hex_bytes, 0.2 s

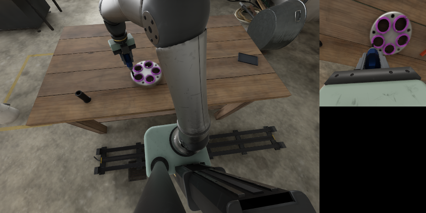R -175 437 470, 1 100 0, 89 -1 46, 33. Base. Camera 631, 0 91 40, 100 0 0

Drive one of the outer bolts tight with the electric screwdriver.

7C77F1829800800800C9D800800800
